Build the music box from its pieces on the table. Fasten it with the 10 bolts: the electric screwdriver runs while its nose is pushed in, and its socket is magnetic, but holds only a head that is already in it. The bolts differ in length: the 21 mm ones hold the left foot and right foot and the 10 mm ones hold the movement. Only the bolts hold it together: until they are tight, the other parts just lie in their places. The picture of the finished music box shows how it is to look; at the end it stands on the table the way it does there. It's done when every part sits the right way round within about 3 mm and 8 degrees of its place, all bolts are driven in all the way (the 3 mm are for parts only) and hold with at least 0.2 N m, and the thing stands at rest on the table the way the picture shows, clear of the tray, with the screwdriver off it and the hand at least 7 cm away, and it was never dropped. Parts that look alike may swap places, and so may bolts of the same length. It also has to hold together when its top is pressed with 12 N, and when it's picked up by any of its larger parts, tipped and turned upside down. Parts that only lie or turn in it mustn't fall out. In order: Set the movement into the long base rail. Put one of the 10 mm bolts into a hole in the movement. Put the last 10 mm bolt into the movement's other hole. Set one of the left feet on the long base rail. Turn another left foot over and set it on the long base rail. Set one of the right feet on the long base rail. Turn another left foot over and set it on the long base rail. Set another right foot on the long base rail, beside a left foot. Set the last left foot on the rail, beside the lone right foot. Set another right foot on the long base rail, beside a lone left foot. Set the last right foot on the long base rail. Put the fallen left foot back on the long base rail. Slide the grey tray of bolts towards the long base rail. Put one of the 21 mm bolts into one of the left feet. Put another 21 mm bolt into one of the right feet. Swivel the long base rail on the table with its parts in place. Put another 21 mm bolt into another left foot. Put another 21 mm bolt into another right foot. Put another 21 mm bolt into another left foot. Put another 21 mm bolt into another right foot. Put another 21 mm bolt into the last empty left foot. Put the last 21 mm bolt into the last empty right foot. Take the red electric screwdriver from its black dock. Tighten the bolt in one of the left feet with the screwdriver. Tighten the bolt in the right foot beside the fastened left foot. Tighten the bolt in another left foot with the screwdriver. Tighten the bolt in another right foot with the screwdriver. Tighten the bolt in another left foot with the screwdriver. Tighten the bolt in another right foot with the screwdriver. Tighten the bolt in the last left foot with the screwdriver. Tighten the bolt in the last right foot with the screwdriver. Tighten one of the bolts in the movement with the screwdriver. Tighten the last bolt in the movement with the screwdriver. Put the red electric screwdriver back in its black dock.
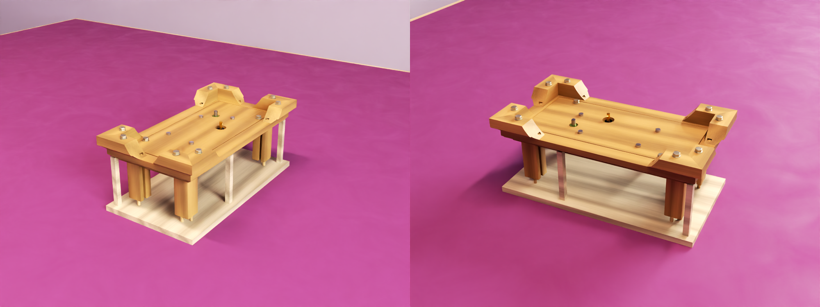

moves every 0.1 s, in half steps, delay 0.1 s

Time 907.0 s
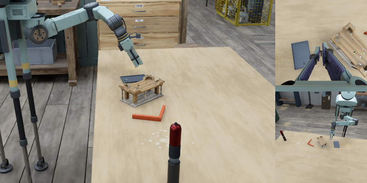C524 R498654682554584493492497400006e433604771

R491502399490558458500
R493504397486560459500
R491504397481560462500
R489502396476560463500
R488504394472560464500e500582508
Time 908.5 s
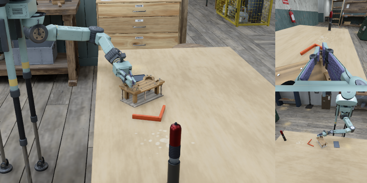C524 R491660629540524412409500458006e435639768

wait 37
R498504501
R497508503
R499510504
hold
R500504500
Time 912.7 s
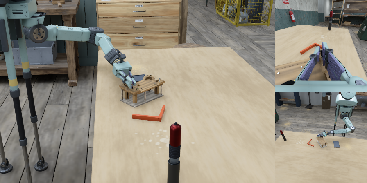C524 R491662630540524412409500458006e434641768

R500502498
R500502498
R502502499
R502504500
R500504500
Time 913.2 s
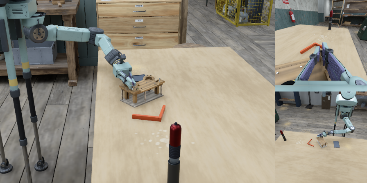C524 R491662629540524412409500458006e434641768

hold
hold
hold
hold
hold
hold
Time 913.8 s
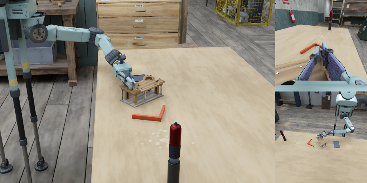C524 R491662629540523412409500458006e434642768

hold
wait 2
R500500502
R500496502
R500490502
R500488500
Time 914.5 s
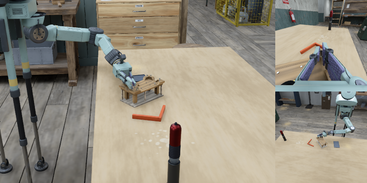C524 R491661630540524412409500458006e434641768

R500492498
hold
R500500500
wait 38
R498504500
R496508499
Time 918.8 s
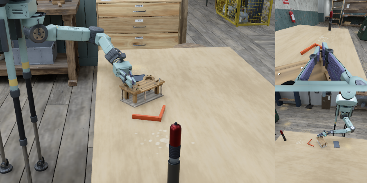C524 R491660630540524412409500458006e435640768

R499510498
R500508498
R503506497
hold
R500504500
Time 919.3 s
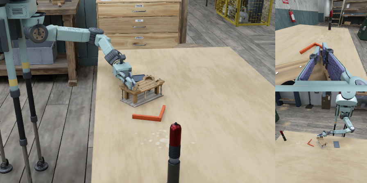C524 R491662629540524412409500458006e435642768

R500504502
hold
hold
hold
hold
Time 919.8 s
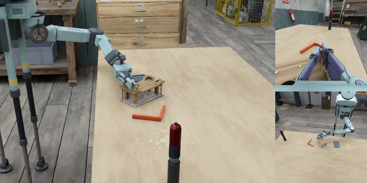C524 R491663629540524412409500458006e434642768

hold
hold
hold
hold
R502500500500500500503
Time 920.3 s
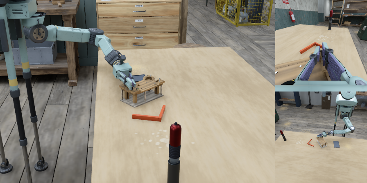C524 R491663629540524412409500458006e434642768

hold
hold
hold
hold
R502500500
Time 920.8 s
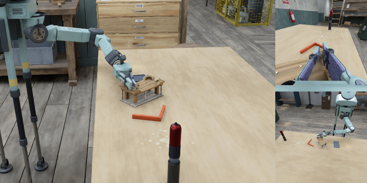C524 R491663629540524412409500458009e434642768

hold
hold
hold
hold
R500500500500500500507
hold
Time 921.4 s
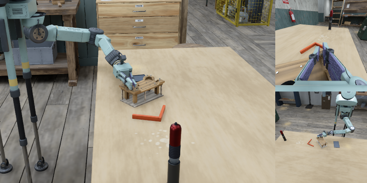C524 R491663629540524412409500458009e434642768

hold
hold
R500498500
R500492500
R500482500
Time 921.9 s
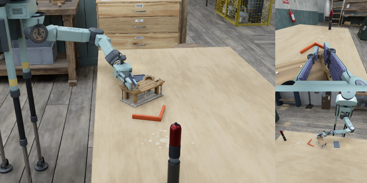C524 R491662629540524412409500458016e435641768

R500472502
R499470504e502466507
R496474507
R496480507
hold
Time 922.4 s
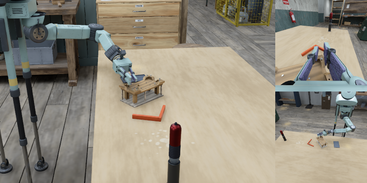C524 R491656631540524412409500458016e435635769

hold
hold
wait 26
R500492500
R500480500
R498472510505492503494
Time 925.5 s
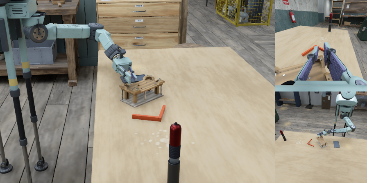C524 R491654631540524412409500458016e435633770

R495476528512478511500
R492490549520462519500e492494515
R491512568525450525500e496486509
R491526578528442528500
R488532581528440530500
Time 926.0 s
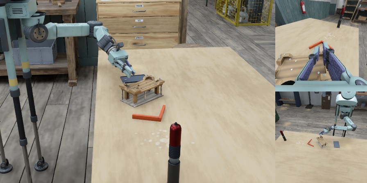C524 R489653642558543431425496434010e434630772

R485534583527438534500e516456477
R486536581522440536500
R486536581519440540500
R486536581514440541500
R484534579510440542500
